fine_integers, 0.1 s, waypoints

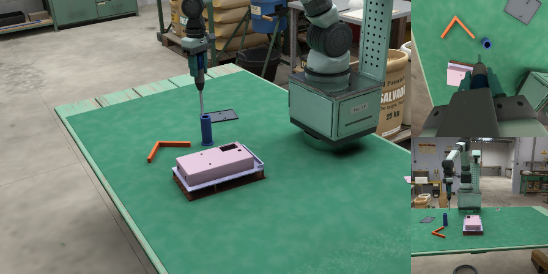R 413 -204 307, 1 0 -100, -95 -31 -1, 35. Camera 1069 1182 854, -38 -80 -46, -88 46 -8
41277,-20389,30706,-25424,18363,-107,3533

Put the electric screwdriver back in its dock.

39275,-23090,31280,-22092,22259,-116,2513
